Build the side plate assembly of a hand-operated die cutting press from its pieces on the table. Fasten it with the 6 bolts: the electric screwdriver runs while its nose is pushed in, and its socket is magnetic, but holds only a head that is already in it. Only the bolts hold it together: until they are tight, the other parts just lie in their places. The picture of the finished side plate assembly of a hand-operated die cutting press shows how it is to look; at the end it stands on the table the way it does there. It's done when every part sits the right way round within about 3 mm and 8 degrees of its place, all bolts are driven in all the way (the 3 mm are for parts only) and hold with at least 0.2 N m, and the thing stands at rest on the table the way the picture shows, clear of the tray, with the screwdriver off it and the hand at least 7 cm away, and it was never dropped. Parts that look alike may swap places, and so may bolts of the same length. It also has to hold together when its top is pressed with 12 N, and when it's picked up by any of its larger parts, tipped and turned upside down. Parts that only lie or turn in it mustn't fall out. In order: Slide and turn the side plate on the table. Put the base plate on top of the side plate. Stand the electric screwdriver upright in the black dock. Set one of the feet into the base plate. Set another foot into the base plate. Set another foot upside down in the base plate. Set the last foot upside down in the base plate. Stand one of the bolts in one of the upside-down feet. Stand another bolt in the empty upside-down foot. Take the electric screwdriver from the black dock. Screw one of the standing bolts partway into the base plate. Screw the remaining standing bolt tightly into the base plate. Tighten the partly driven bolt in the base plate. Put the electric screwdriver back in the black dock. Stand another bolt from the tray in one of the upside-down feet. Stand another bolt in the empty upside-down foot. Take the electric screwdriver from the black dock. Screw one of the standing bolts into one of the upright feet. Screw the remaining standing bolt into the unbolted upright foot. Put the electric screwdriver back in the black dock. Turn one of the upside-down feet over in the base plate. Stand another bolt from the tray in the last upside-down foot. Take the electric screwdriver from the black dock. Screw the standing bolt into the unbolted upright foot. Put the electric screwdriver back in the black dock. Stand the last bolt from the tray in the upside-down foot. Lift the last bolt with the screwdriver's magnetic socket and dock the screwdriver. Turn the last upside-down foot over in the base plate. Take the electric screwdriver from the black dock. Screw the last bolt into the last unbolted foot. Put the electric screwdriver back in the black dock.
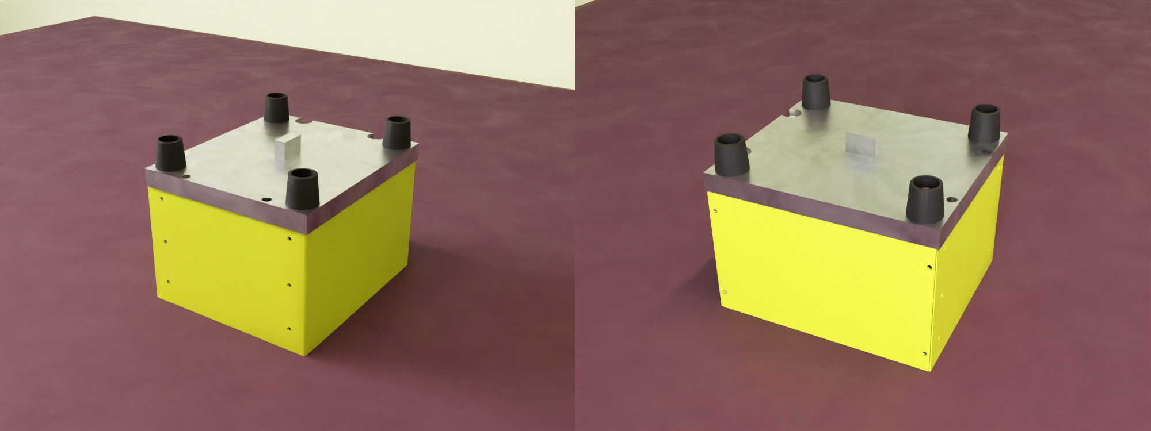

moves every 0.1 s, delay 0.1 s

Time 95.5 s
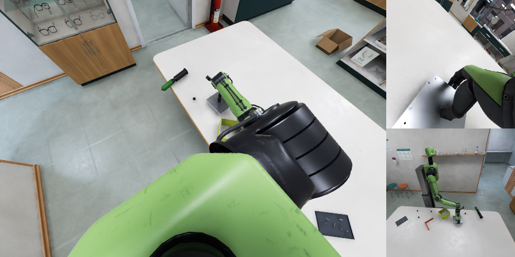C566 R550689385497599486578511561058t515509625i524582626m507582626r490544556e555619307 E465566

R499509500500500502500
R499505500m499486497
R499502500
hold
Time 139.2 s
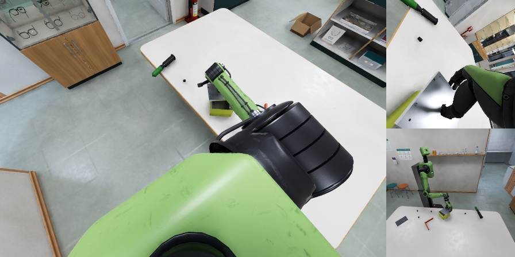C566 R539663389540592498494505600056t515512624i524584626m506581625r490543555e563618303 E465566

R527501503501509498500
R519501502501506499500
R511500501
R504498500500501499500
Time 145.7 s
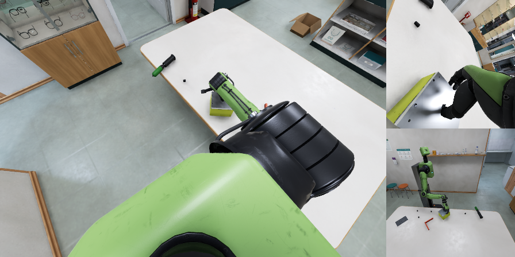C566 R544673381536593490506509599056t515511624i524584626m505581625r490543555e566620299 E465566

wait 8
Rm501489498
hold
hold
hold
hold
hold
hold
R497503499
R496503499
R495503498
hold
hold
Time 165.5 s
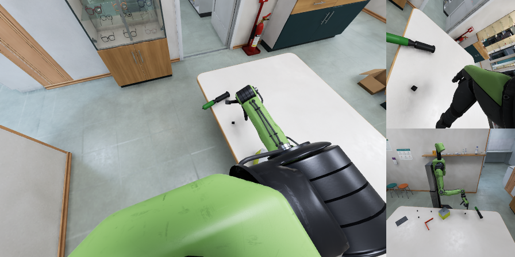C562 R576663364534592480531509595071t515488623i516603625m506544574r490540566e581620278 E480562

B564501511
R499500502 B566501513
B568501513
R499500500500499500500 B570501513
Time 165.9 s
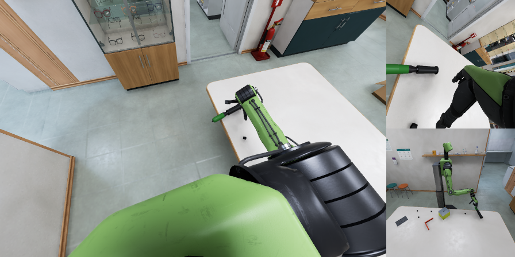C562 R576663364534592480531509595071t515488623i516603625m506544574r490540566e581620277 E480562

B572501514
R498500501 B574501514
B574501515
B575501515
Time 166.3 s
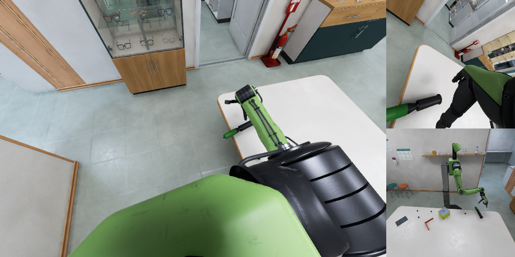C562 R575663364534592481530509595071t515488623i516603625m506544574r490540566e581620277 E480562

R499499500 B576501515
B577501515
B577501515
B577501515
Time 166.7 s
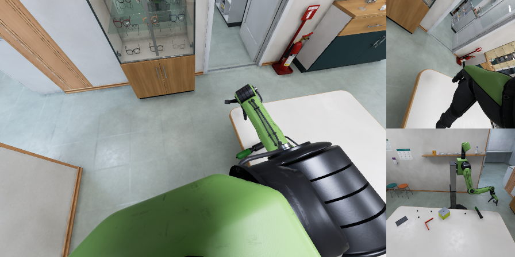C562 R575663364534592481530509595071t515488623i516603625m506544574r490540566e581620277 E480562

B578501515
B577501516
B577501516
B576501515
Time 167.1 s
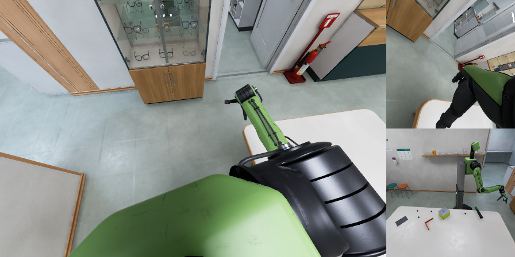C562 R575663364534592481530509595071t515488623i516603625m506544574r490540566e581620277 E480562

B576501515
B574501515
B573501515
R500500499 B572501514
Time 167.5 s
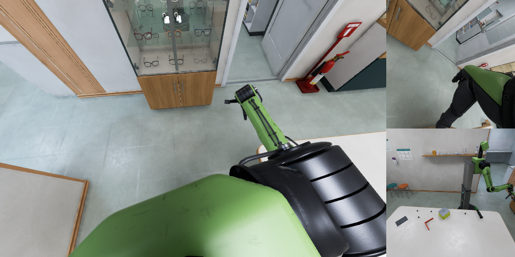C562 R575663364534592481530509595071t515488623i516603625m506544574r490540566e581620277 E480562

B570501514
B568501513
R501499499 B566501513
B564501512
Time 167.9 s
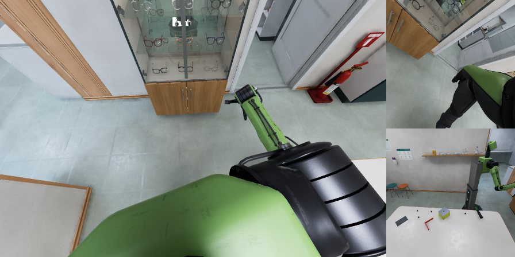C562 R575663364534592481530509595071t515488623i516603625m506544574r490540566e581620277 E480562

R501500499 B562501512
B560501511
R501500499500501500500 B557501511
R501500499 B553501510
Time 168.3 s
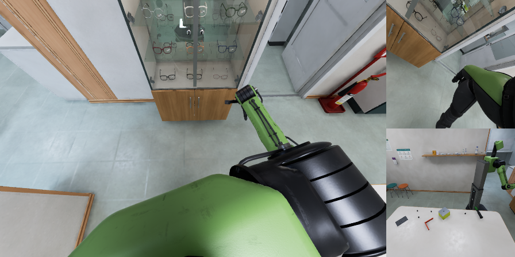C562 R576663364534592481530509595071t515488623i516603625m506544574r490540566e581620278 E480562

R501499498 B550501509
R502499498 B548501508
B545501508
R501500499 B541500507
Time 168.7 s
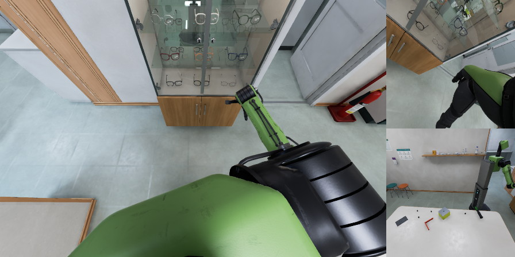C562 R576663364534592480531509595071t515488623i516603625m506544574r490540566e581620278 E480562

R501500498500501500500 B537500506
B534500507
B531500507
B527500506
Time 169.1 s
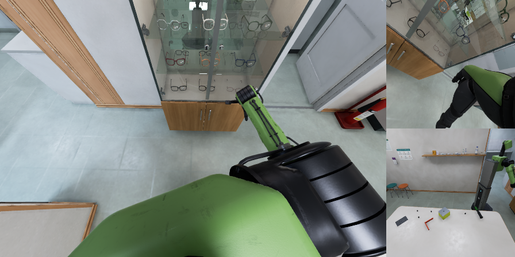C562 R577663363534592480532509594071t515488623i516603625m506544574r490540566e581620279 E480562

R501500499 B523500505
B519500504
R502499498 B515500503
R502499498 B511500503
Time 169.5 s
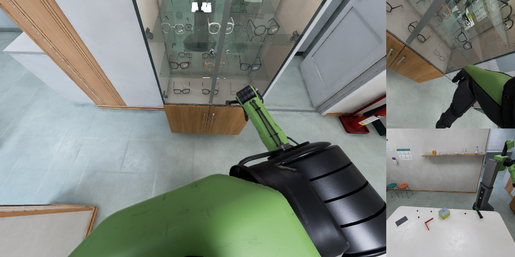C562 R577663363534592480532509594071t515488623i516603625m506544574r490540566e581620279 E480562

R501500498500500500500 B507500503
R501500499
R502499499500501500500 B501500498
R505499497 B500500492
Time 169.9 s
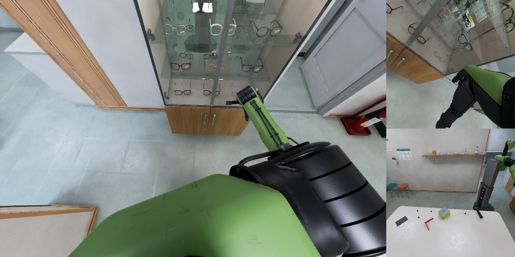C562 R578663363534592480532509594071t515488623i516603625m506544574r490540566e581620280 E480562

R508501495501502499500 B500500484
R511502493501503499500 B500500477
R513501492500504498500 B501500470
R513501492500504498500 B501500463
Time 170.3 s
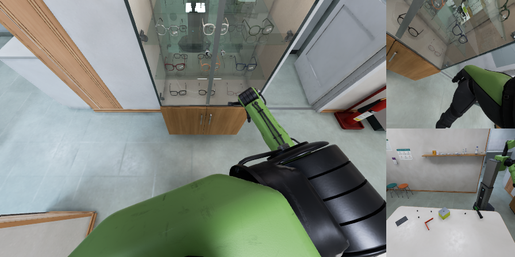C562 R582664361535591479536507593071t515488623i516603625m506544574r490540566e583619280 E480562

R513502492501504498500 B501500456
R512502491501503498500 B500500451
R512501492501503498500 B500500445
R511502492500503499500 B501500439
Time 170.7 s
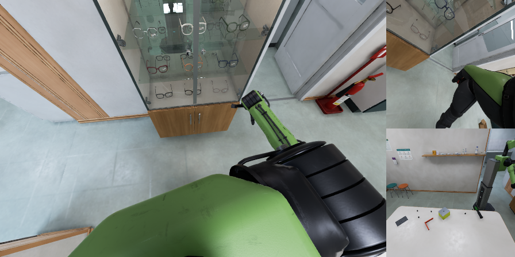C562 R587664357537590478541505591071t515488623i516603625m506544574r490540566e586617278 E480562

R510502492500503499500 B501500434
R510501493500503499500 B501500430
R509501494501502499500 B501500427
R508501494501502499500 B501500423
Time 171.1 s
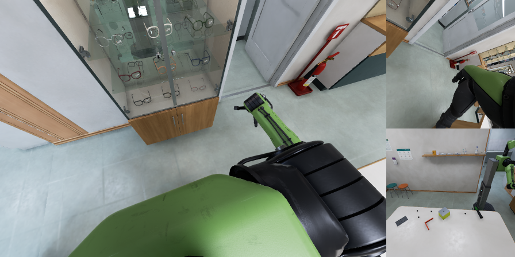C562 R591665354538590477545504589071t515488623i516603625m506544574r490540566e589615277 E480562

R507501494500502499500 B501500419
R506500495500502499500 B501500417
R505500496 B501500415
R504500497 B501500414
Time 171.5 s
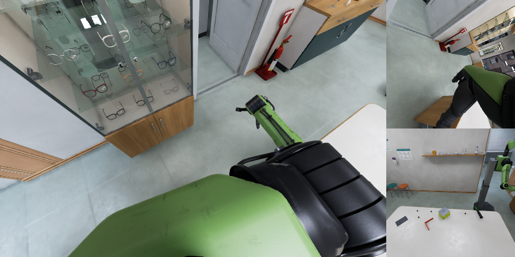C562 R594666352538589477547503588071t515488623i516603625m506544574r490540566e591614276 E480562

R503500497500501500500 B502500414
B502500414
R500500499500500500500 B501500415
B501500416
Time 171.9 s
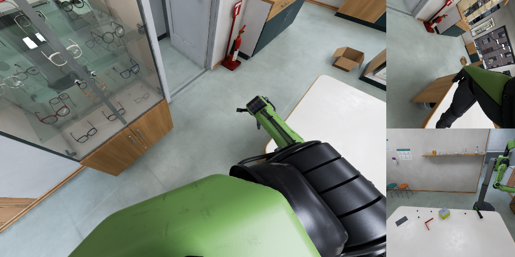C562 R595666351538589476548502588071t515488623i516603625m506544574r490540566e591613275 E480562

R499499501 B501500418
R497499502 B501500420
R496499503500499501500 B501500424
R495498503500498501500 B501500428
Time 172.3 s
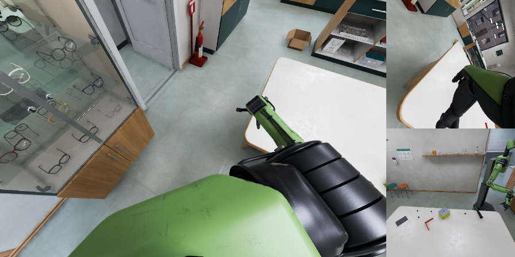C562 R594666352538589476548503588071t515488623i516603625m506544574r490540566e591614275 E480562

R494498505 B501500432
R493498505499498501500 B501500437
R492498506499498501500 B501500442
R491498506499497501500 B501500447
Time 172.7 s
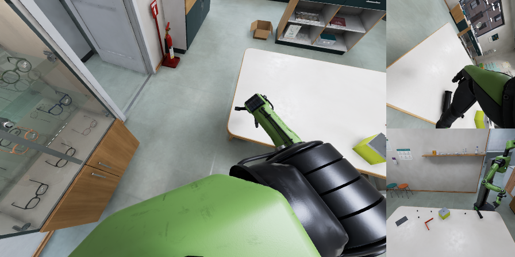C562 R592665354538590477545504589071t515488623i516603625m506544574r490540566e590615276 E480562

R490498506500497501500 B501500453
R489498507500497502500 B500500460
R489498508499497502500 B500500467
R488497508499497502500 B500500474
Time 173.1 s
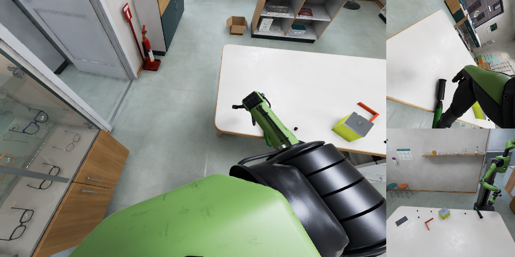C562 R587665357537590478541505591071t515488623i516603625m506544574r490540566e588616277 E480562

R487497508499497502500 B501500480
R487498508500496502500 B500500487
R487498508500496502500
R487498507499496502500
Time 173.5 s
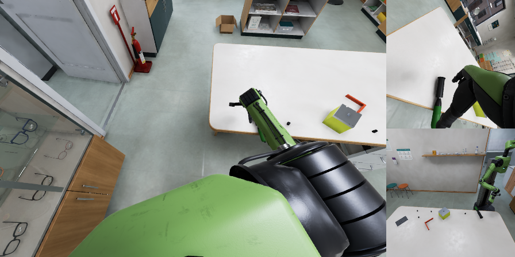C562 R582664360535591479536507593071t515488623i516603625m506544574r490540566e584618278 E480562

R489498506
R493499504500498501500
R497500502
hold
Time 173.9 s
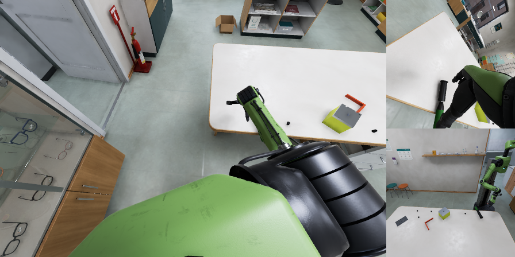C562 R578663362535592480533508594071t515488623i516603625m506544574r490540566e582619280 E480562

hold
hold
hold
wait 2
R501501499500501500500t500512502i499493501
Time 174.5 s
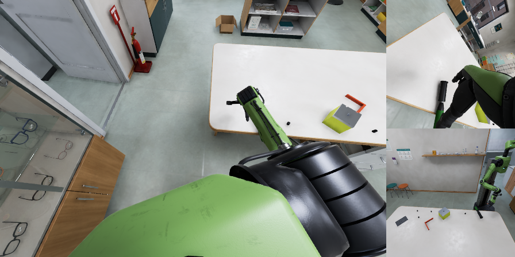C562 R578663363534592480533508594071t515488623i516603625m506544574r490540566e581619280 E480562

R503503498501503501500t500517502i499488501
R507506496502507501500t500514501i500489500
R511510494503511502500t500503500
R514514492503514503500t500501499
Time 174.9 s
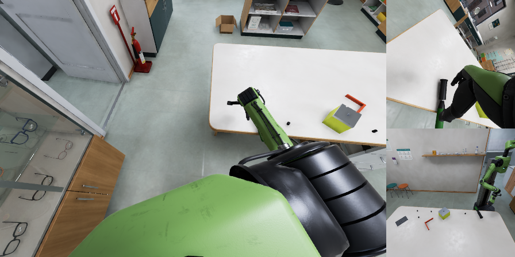C562 R580665361532593479539507592048t515504625i515590626m506544574r490540566e582619279 E480562

R516516490504517503500t500503500i500499500
R517515490505518503500t500510500i500494501m500500498r500500498
R517514489505517502500t500501500i500499500m500499500r499500500
R518514489505517502500t500498500i500501500m500500501r500500501
